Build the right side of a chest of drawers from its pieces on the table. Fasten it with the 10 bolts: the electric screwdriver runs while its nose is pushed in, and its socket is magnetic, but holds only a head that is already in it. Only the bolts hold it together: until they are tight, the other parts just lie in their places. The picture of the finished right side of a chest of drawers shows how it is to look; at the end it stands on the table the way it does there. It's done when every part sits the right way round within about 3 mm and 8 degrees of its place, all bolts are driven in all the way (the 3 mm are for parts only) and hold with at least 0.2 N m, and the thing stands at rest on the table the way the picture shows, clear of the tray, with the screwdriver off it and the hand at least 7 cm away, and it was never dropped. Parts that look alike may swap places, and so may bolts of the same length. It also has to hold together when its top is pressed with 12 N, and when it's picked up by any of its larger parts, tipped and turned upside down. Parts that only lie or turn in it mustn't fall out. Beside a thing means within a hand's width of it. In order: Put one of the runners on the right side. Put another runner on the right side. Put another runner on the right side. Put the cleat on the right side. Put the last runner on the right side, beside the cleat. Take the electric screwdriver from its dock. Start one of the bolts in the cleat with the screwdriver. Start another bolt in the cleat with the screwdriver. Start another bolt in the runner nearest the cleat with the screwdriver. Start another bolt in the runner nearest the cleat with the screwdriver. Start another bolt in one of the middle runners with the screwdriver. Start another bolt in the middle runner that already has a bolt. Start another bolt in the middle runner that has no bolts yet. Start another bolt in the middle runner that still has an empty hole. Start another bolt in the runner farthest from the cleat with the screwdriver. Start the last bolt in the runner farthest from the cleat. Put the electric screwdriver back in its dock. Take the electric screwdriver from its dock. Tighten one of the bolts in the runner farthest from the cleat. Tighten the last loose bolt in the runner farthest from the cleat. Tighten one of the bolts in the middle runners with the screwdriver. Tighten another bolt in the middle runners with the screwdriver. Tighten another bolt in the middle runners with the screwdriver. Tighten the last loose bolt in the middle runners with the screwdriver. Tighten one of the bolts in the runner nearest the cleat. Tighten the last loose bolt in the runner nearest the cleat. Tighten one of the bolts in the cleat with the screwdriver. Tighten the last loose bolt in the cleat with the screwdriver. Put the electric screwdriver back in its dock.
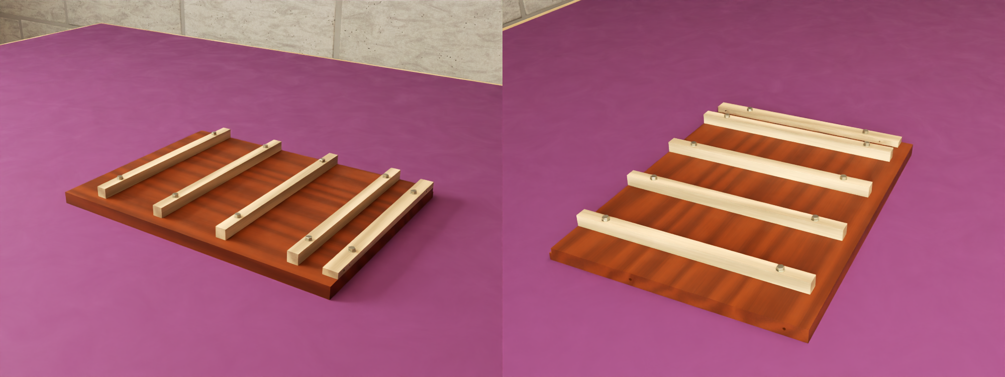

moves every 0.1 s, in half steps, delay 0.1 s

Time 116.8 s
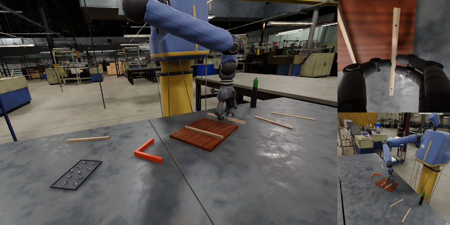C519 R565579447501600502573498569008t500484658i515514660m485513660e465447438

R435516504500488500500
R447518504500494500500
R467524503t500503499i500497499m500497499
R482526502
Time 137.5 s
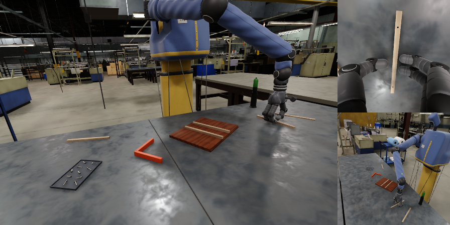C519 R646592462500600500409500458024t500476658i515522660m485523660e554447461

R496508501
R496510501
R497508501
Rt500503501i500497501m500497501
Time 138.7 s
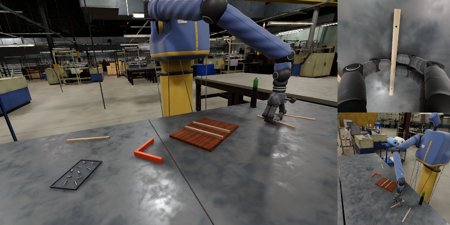C519 R645594461501600500409501458009t500483658i515515660m485515660e554448461

Rt500508495i500493496m500493496
Rt500511493i500490495m500490495
R499502502t500509495i500492496m500492496
Ri500492497m500492497
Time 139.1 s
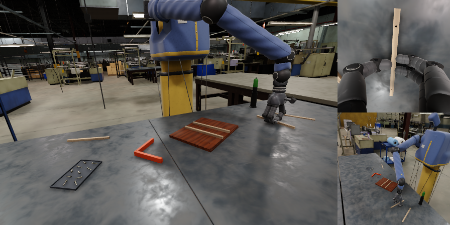C519 R645594461500600500409500458006t500485656i515513658m485513658e554448461

Rt500508497m500493498
Rt500507497i500493498
Rm500494498
Rt500506497i500494498
Ri500495498m500495498
Rt500505498m500496499
Ri500496499
Rt500504498
hold
hold
Rm500497499
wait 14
Rt500504499
Rt500503499i500497499
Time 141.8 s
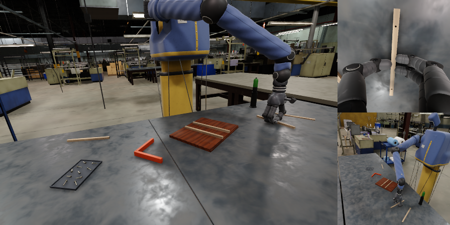C519 R645594461500600500409500458006t500484657i515513659m485513659e554448461

R499500502t500502499m500498499
Ri500498500m500498500
R499496502t500502500
R499490502m500499500
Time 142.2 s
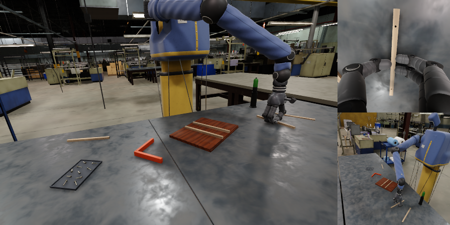C519 R645594461500600500409500458007t500484657i515513659m485513659e553448461

R499482502i500498499
R493470502t500503499i500497499m500497499
R478458503
R455454501500496500500
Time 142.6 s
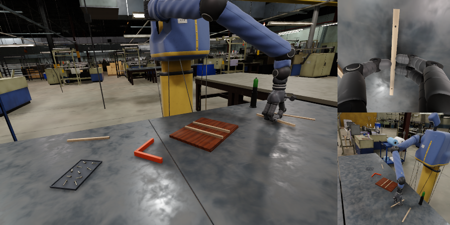C519 R643589461501600500409500458007t500483658i515513660m485513660e550444458

R428458499500492500500
R406468500500488500500m500498499
R400474500502486501500
R397480501501484503500
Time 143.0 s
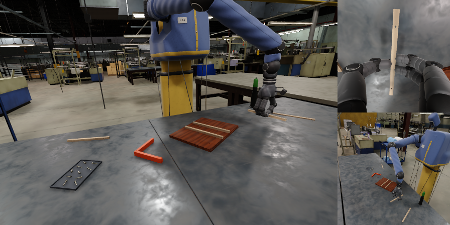C519 R628582461501600499412501452007t500483659i515513660m485513660e539437450

R397486501501484503500
R397490503501482503500
R397492503501482503500
R395494502499482502500
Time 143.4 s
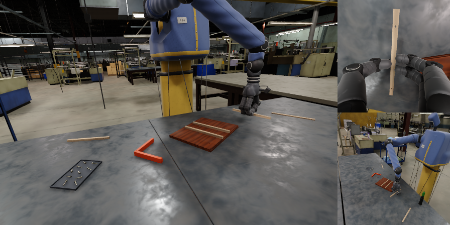C519 R603579461500600499420500440007t500483659i515513660m485513660e518429441

R399496504499484502500
R399498502499484502500
R402500501501484503500e402516484
R408504503501484503500e400528487
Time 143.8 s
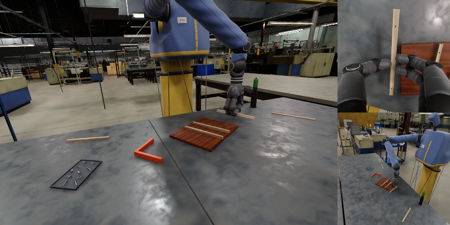C519 R582579461500600499427499431007t500483659i515513660m485513660e500428436

R415510501501488503500
R429514502499492502500
R441516504499496502500
R456520505
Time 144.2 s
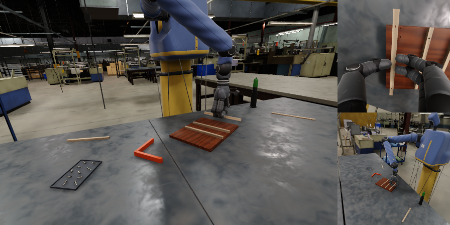C519 R568582461500600499432499427007t500483659i515513660m485513660e488430435

R471524502
R487524500
R497518501
R501510503
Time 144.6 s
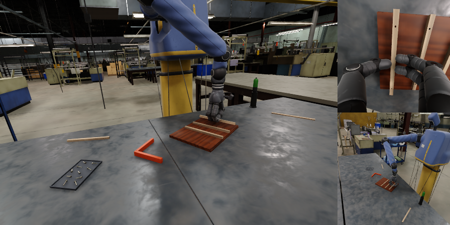C519 R562587461499600499432498426007t500483659i515513660m485513660e483433435

hold
hold
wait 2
R501498503500498500500
hold
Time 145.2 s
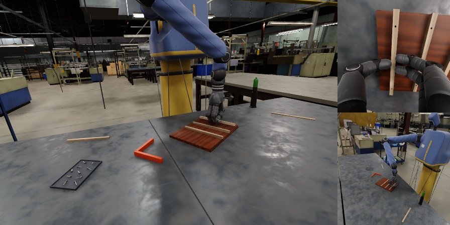C519 R562588461499600499432498426007t500483659i515513660m485513660e483434435

hold
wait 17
R502500501501500498500
R502502501
R500504500503502497500
